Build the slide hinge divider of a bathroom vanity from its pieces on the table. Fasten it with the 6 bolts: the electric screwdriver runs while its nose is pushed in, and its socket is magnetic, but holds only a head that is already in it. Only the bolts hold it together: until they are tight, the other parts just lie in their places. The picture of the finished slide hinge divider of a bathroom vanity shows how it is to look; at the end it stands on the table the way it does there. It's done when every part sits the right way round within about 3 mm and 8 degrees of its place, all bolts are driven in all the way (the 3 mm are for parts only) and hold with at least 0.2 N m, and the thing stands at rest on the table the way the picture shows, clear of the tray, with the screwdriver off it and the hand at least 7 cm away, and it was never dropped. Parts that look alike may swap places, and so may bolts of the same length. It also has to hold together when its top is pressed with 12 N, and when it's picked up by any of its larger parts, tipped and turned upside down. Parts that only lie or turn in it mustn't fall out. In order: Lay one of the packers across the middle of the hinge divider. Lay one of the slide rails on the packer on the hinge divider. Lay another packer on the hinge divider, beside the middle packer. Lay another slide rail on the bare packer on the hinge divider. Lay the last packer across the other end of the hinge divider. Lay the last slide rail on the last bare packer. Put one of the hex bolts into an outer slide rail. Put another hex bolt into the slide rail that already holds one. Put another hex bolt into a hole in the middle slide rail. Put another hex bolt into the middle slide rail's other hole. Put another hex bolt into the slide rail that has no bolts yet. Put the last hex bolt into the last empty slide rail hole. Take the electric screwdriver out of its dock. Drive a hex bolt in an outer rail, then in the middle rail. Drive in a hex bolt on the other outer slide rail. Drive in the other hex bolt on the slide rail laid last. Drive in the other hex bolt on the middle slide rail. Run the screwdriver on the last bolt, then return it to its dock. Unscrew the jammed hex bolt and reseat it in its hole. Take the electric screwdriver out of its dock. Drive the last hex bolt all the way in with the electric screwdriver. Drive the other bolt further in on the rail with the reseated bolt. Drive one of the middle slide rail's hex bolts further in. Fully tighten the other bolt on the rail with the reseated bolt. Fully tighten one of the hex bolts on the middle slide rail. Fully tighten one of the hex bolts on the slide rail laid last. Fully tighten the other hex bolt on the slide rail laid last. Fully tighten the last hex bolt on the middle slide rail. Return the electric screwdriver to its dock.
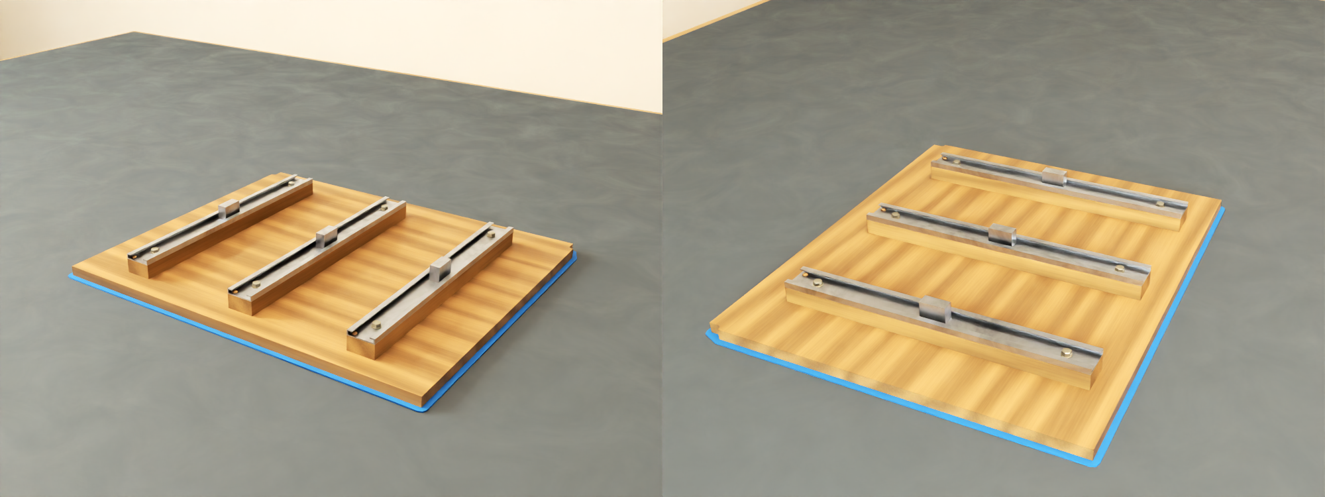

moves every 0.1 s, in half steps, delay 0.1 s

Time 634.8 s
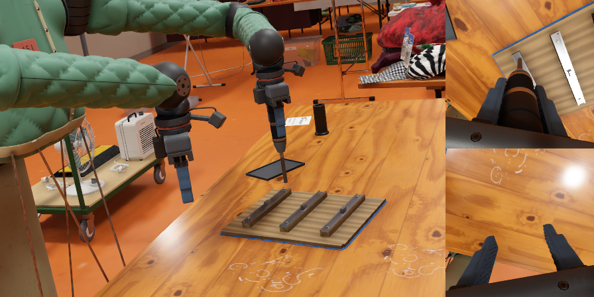C517 R466614552500600499513499401060e381520466 L518619647502600502529501404035e502556773

hold
hold
hold
hold
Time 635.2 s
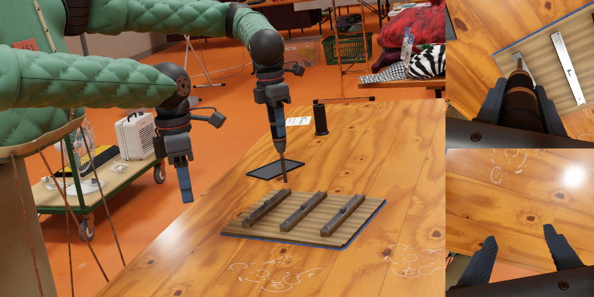C517 R466614552500600499513499401060e381520466 L518619647502600502529501404035e502556773

hold
hold
hold
hold
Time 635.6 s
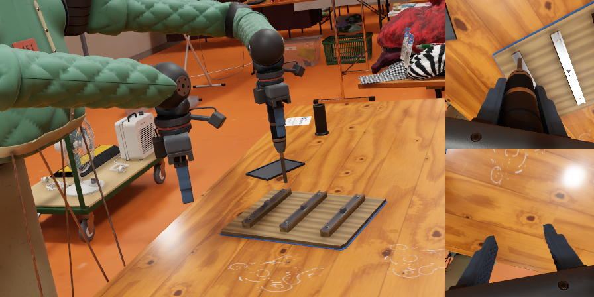C517 R466614552500600499513499401060e381520466 L518619647502600502529501404035e502556773

hold
hold
hold
hold
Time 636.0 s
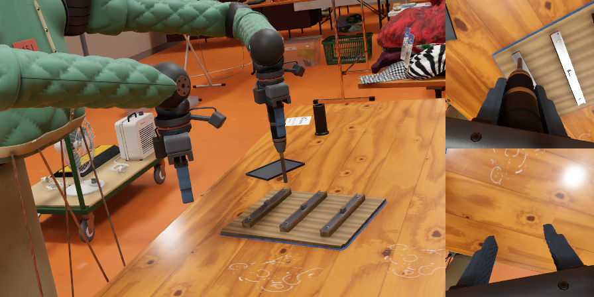C517 R466614552500600499513499401060e381520466 L518619647502600502529501404035e502556773

hold
hold
hold
hold
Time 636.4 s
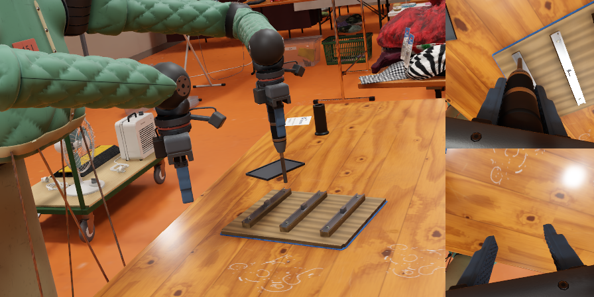C517 R466614552500600499513499401060e381520466 L518619647502600502529501404035e502556773

hold
hold
hold
hold
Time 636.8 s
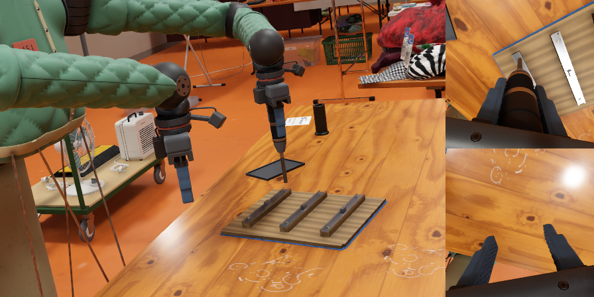C517 R466614552500600499513499401060e381520466 L518619647502600502529501404035e502556773

hold
hold
hold
hold
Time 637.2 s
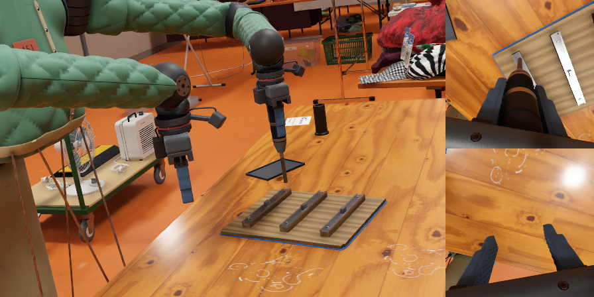C517 R466614552500600499513499401060e381520466 L518619647502600502529501404035e502556773

hold
hold
hold
hold
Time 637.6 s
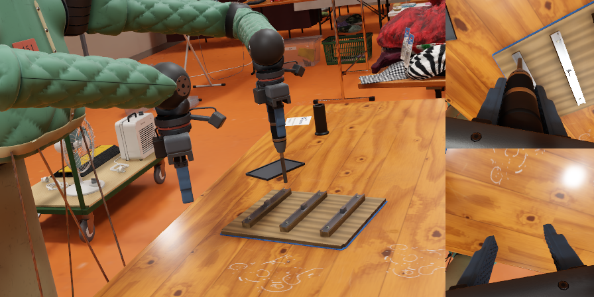C517 R466614552500600499513499401060e381520466 L518619647502600502529501404035e502556773

hold
hold
hold
hold
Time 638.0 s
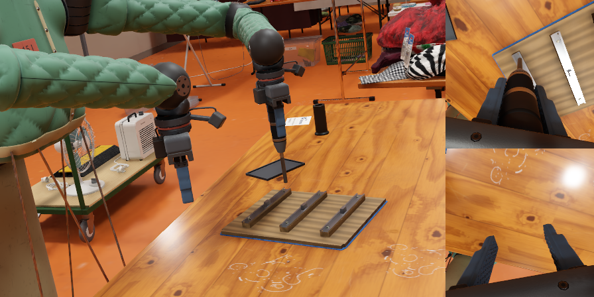C517 R466614552500600499513499401060e381520466 L518619647502600502529501404035e502556773

hold
hold
hold
hold
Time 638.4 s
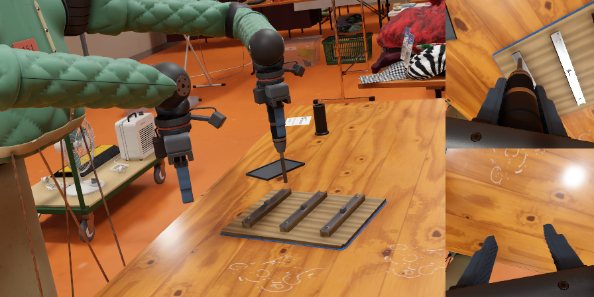C517 R466614552500600499513499401060e381520466 L518619647502600502529501404035e502556773

hold
hold
hold
hold
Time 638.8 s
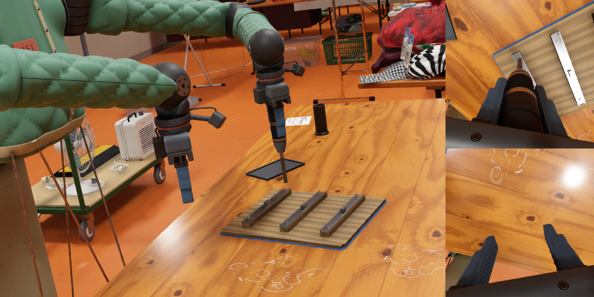C517 R466614552500600499513499401060e381520466 L518619647502600502529501404035e502556773

hold
hold
hold
hold
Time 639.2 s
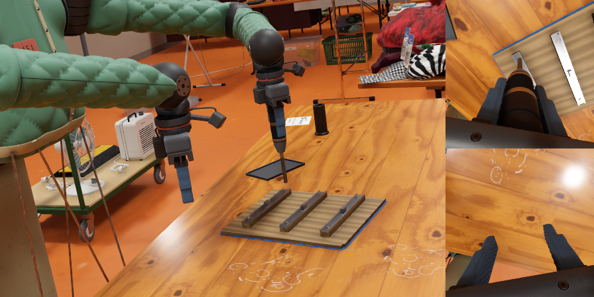C517 R466614552500600499513499401060e381520466 L518619647502600502529501404035e502556773

hold
hold
hold
hold
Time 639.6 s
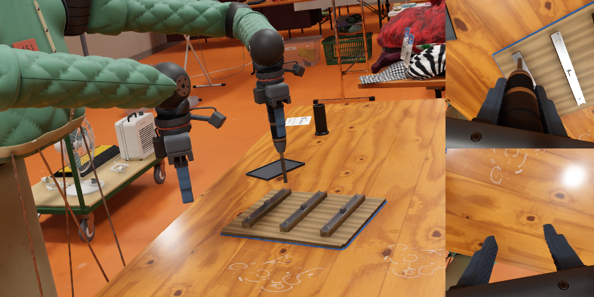C517 R466614552500600499513499401060e381520466 L518619647502600502529501404035e502556773

hold
hold
hold
hold
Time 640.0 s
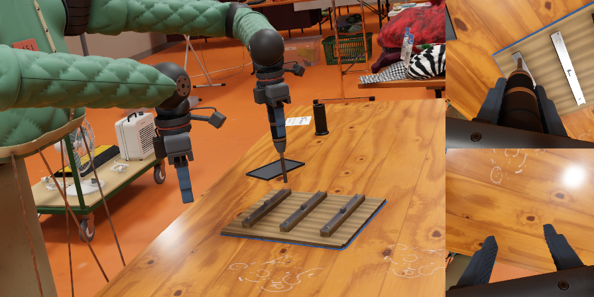C517 R466614552500600499513499401060e381520466 L518619647502600502529501404035e502556773

hold
hold
hold
hold
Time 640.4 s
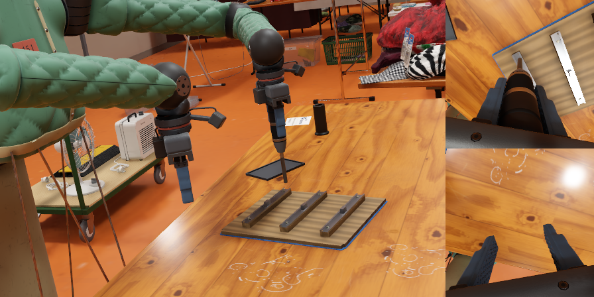C517 R466614552500600499513499401060e381520466 L518619647502600502529501404035e502556773

hold
hold
hold
hold
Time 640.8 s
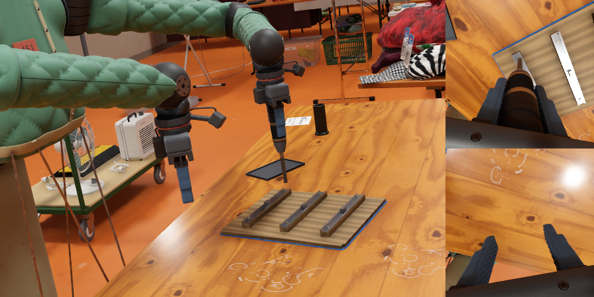C517 R466614552500600499513499401060e381520466 L518619647502600502529501404035e502556773

hold
hold
hold
hold
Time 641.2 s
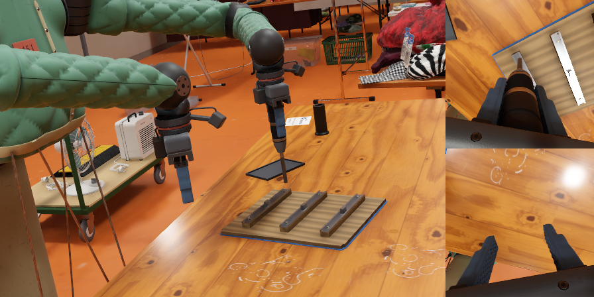C517 R466614552500600499513499401060e381520466 L518619647502600502529501404035e502556773

hold
hold
hold
hold
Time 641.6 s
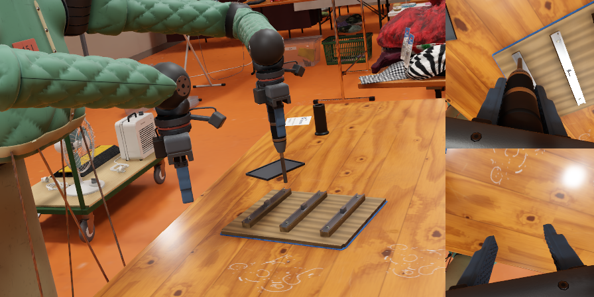C517 R466614552500600499513499401060e381520466 L518619647502600502529501404035e502556773

hold
hold
hold
hold
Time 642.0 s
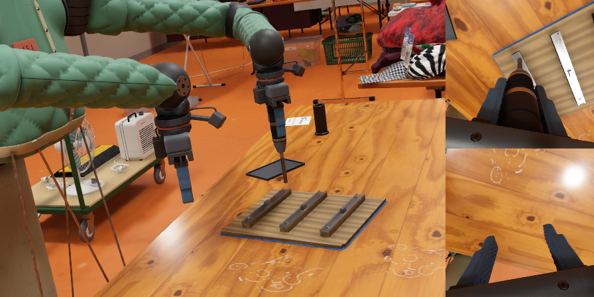C517 R466614552500600499513499401060e381520466 L518619647502600502529501404035e502556773

hold
hold
hold
hold
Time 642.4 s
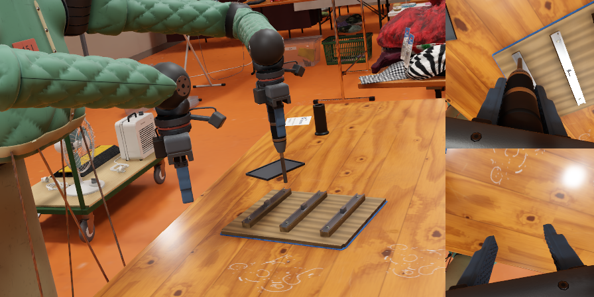C517 R466614552500600499513499401060e381520466 L518619647502600502529501404035e502556773

hold
hold
hold
hold
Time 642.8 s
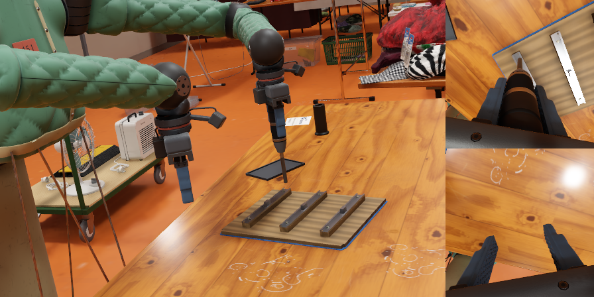C517 R466614552500600499513499401060e381520466 L518619647502600502529501404035e502556773

hold
hold
hold
hold
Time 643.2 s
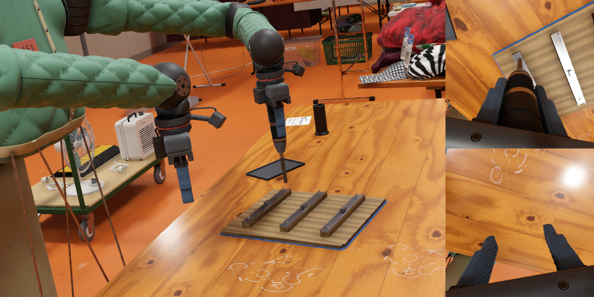C517 R466614552500600499513499401060e381520466 L518619647502600502529501404035e502556773

hold
hold
hold
hold
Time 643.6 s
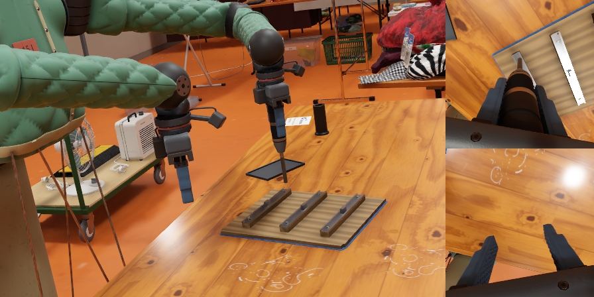C517 R466614552500600499513499401060e381520466 L518619647502600502529501404035e502556773

hold
hold
hold
hold
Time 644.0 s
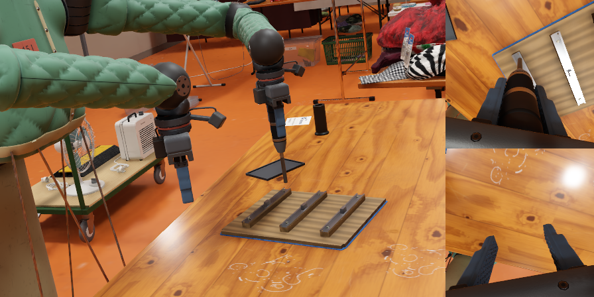C517 R466614552500600499513499401060e381520466 L518619647502600502529501404035e502556773

hold
hold
hold
hold
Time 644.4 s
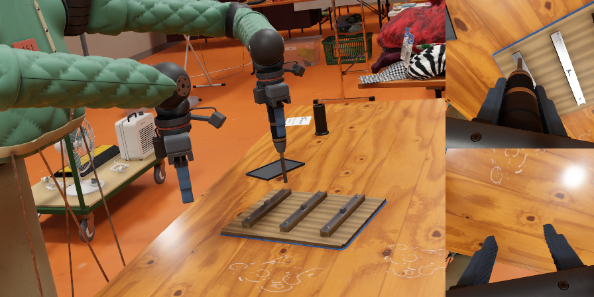C517 R466614552500600499513499401060e381520466 L518619647502600502529501404035e502556773

hold
hold
hold
hold
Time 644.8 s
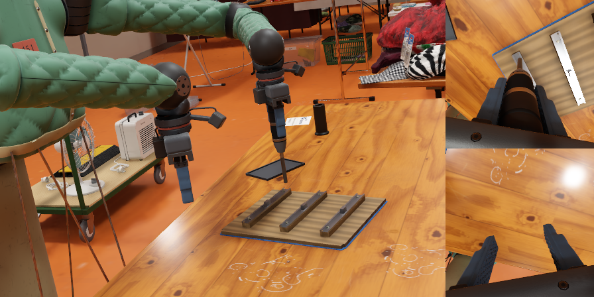C517 R466614552500600499513499401060e381520466 L518619647502600502529501404035e502556773

hold
hold
hold
hold
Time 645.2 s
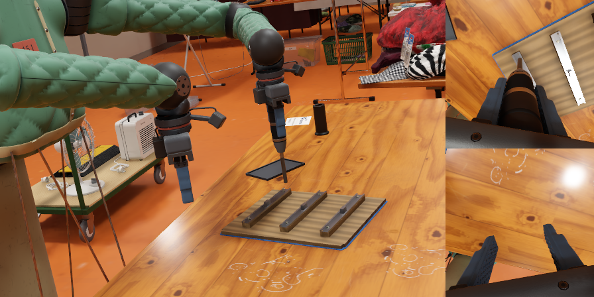C517 R466614552500600499513499401060e381520466 L518619647502600502529501404035e502556773

hold
hold
hold
hold
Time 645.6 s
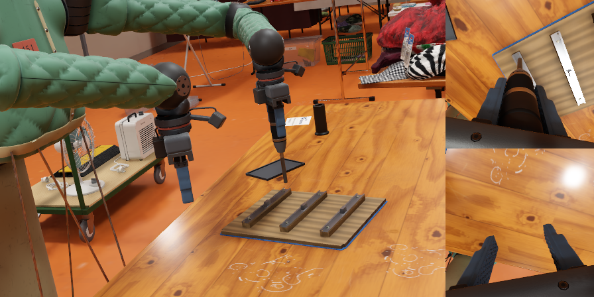C517 R466614552500600499513499401060e381520466 L518619647502600502529501404035e502556773

hold
hold
hold
hold
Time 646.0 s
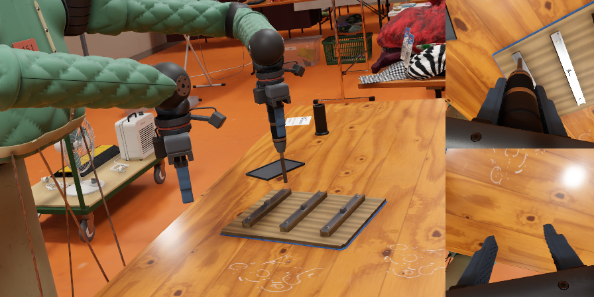C517 R466614552500600499513499401060e381520466 L518619647502600502529501404035e502556773

hold
hold
hold
hold
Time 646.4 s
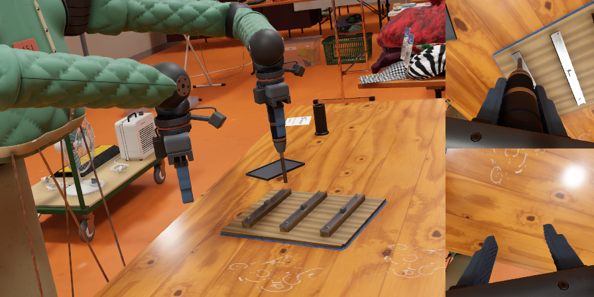C517 R466614552500600499513499401060e381520466 L518619647502600502529501404035e502556773

hold
hold
hold
hold
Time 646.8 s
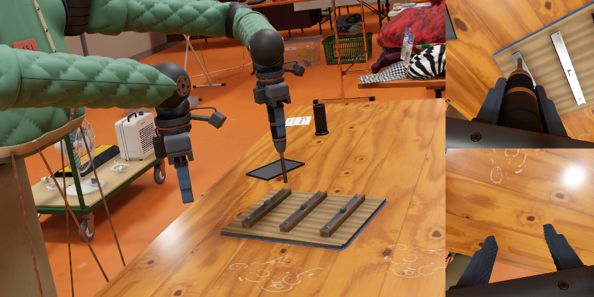C517 R466614552500600499513499401060e381520466 L518619647502600502529501404035e502556773

hold
hold
hold
hold
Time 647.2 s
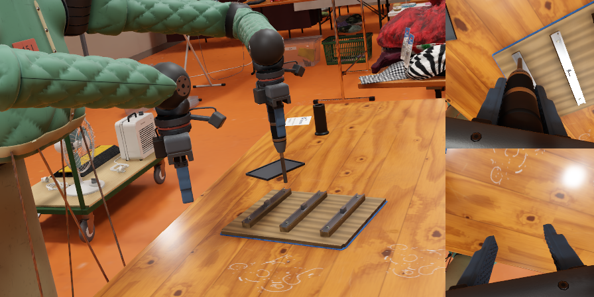C517 R466614552500600499513499401060e381520466 L518619647502600502529501404035e502556773

hold
hold
hold
hold
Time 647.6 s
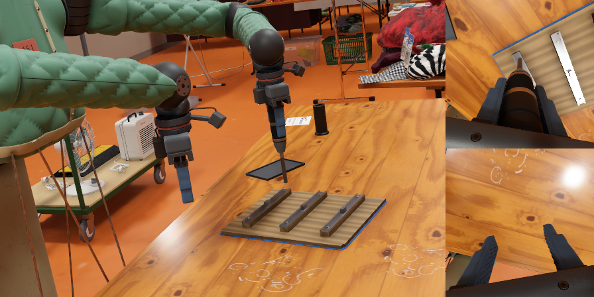C517 R466614552500600499513499401060e381520466 L518619647502600502529501404035e502556773

hold
hold
hold
hold
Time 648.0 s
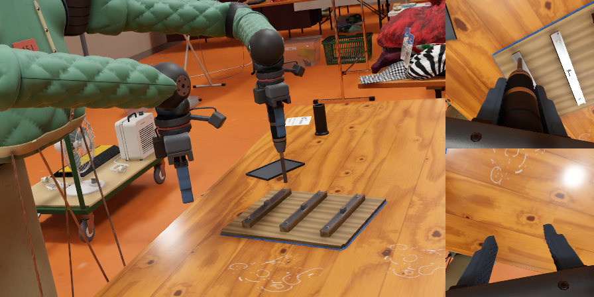C517 R466614552500600499513499401060e381520466 L518619647502600502529501404035e502556773

hold
hold
hold
L496498500
